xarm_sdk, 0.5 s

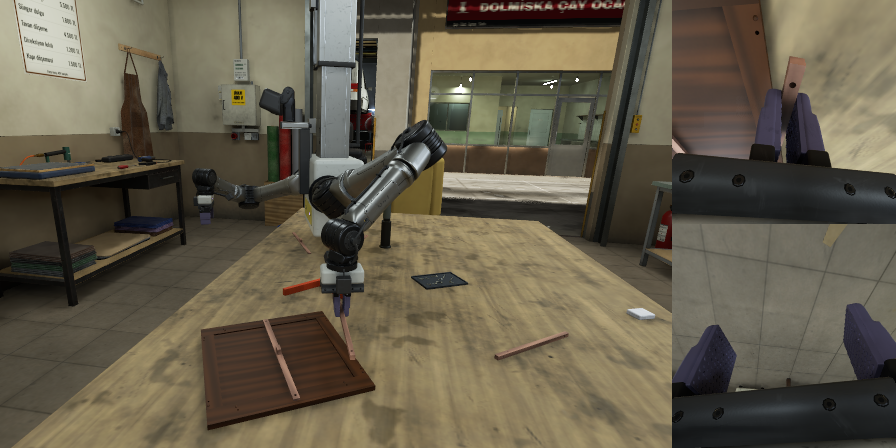R 491 -197 841, 0 0 -100, 0 100 0, 94. L 88 647 822, -1 1 -100, -100 8 1, 9. Base. Camera 261 1446 1235, -19 -95 -25, -98 19 2
right.set_servo_cartesian([491.0, -197.4, 841.3, -179.8, -0.2, -179.9])
right.set_gripper_position(850)
left.set_servo_cartesian([88.2, 646.7, 821.6, 179.5, 0.5, -94.7])
left.set_gripper_position(82)
base.move(0.0, 0.0, 0.0)

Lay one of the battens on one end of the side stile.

right.set_servo_cartesian([491.1, -197.4, 841.4, -179.9, -0.1, -179.9])
left.set_servo_cartesian([114.4, 587.5, 812.7, 179.8, 0.0, -80.6])
left.set_gripper_position(72)
base.move(0.1, 0.0, 0.0)
